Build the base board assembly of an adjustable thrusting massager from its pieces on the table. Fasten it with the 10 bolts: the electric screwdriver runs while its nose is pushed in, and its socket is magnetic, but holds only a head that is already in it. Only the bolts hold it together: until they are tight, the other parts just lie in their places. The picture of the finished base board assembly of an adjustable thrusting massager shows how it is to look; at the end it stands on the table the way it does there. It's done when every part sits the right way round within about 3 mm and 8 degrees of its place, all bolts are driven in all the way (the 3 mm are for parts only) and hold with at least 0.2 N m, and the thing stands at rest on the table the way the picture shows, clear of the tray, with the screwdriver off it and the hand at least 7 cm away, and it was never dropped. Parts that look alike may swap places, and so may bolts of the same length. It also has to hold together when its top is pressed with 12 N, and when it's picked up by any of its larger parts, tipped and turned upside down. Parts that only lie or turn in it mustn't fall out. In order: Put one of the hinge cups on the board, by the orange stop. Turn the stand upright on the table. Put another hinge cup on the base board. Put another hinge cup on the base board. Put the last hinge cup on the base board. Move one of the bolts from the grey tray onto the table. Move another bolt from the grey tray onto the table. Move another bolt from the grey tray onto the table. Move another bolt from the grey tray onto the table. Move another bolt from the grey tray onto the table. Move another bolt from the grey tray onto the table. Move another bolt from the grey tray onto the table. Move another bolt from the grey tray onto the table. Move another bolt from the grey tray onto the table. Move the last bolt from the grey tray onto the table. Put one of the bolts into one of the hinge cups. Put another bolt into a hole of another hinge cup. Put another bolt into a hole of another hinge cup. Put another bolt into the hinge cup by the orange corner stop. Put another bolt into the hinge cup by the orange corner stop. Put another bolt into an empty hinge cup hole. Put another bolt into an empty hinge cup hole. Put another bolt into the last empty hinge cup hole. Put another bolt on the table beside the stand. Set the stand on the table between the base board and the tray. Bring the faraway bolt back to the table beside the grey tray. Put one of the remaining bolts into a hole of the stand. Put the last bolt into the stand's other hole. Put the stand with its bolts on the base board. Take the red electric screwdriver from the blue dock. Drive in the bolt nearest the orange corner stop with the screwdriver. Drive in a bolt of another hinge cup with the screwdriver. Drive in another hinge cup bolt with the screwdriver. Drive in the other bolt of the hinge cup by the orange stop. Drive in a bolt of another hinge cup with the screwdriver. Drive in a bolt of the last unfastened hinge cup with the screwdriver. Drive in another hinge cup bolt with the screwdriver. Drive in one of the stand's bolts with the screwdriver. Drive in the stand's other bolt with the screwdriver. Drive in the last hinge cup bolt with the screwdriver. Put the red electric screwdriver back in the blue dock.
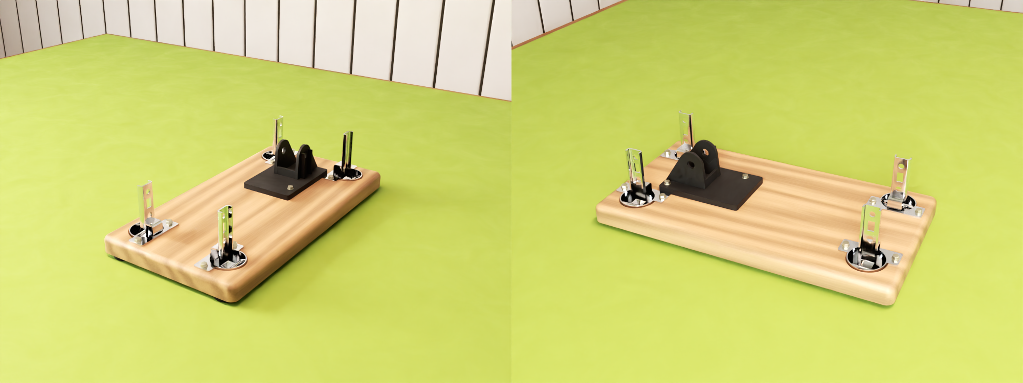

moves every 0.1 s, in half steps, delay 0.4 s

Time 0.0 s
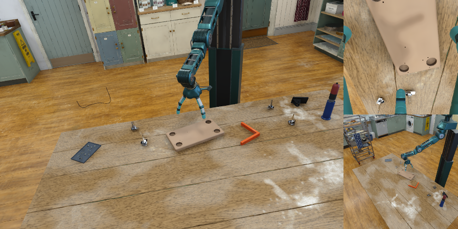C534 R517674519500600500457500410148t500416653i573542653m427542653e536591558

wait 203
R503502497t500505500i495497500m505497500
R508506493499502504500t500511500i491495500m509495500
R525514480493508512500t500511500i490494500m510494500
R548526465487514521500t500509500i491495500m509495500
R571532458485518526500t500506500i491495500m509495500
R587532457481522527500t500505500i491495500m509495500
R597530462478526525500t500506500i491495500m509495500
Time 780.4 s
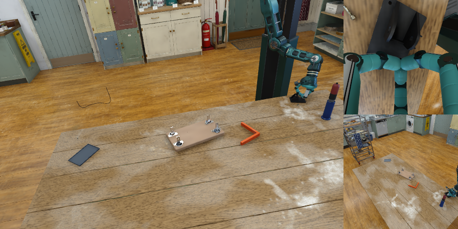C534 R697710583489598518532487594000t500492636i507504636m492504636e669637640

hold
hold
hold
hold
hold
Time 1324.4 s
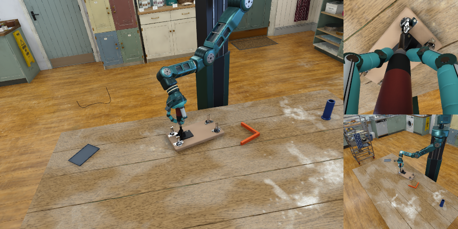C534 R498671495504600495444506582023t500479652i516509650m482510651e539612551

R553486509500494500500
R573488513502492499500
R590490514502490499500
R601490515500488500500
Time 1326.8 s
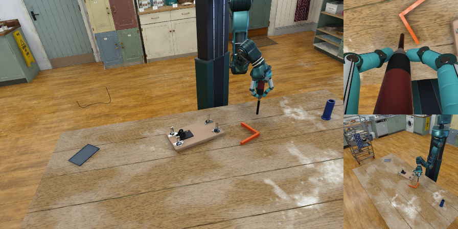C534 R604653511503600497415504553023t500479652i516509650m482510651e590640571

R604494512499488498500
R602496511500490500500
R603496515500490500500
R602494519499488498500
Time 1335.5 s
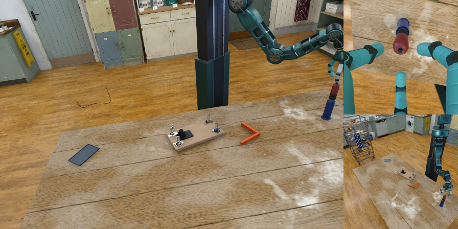C534 R706649527505600499402505518056t500463653i531518653m469518652e637623562

hold
hold
hold
hold
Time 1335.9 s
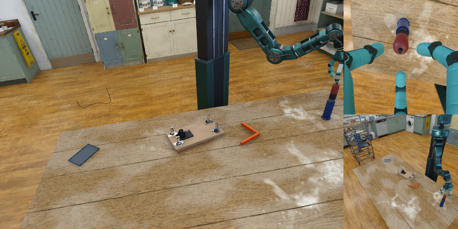C534 R706649527505600499402505518056t500463653i531518653m469518652e637623562

done
